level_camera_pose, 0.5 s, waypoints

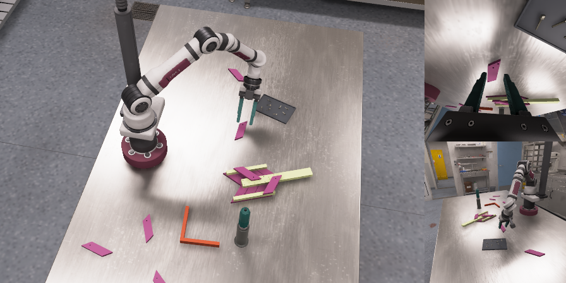R 144 1476 1207, -14 86 -49, 97 3 -23, 39. Camera 1514, 1 80 60, 100 -1 0
R536869552486586451597503477039

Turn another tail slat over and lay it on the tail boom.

R534870553486585449596500473039
